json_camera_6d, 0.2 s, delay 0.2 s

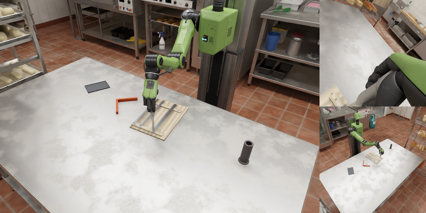R -36 9 1139, -4 81 58, -15 57 -81, 22, tips 15 20 124, 24 57 125, 6 57 125, -11 43 57. Base. Camera 845, 0 -81 -59
{"arm": {"position": [-0.036, 0.009, 1.139], "rotation": [0.988, 0.120, -0.097, -0.149, 0.572, -0.807], "gripper": 0.022, "thumb": [0.015, 0.020, 0.124], "index": [0.024, 0.057, 0.125], "middle": [0.006, 0.057, 0.125], "ring": [-0.011, 0.043, 0.057]}, "base": [0.000, 0.000, 0.000]}

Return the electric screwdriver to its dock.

{"arm": {"position": [-0.032, 0.009, 1.136], "rotation": [0.989, 0.115, -0.091, -0.140, 0.573, -0.808], "gripper": 0.007, "thumb": [0.017, 0.040, 0.119], "index": [0.022, 0.048, 0.121], "middle": [0.005, 0.049, 0.121], "ring": [-0.011, 0.043, 0.056]}, "base": [0.000, 0.000, 0.000]}
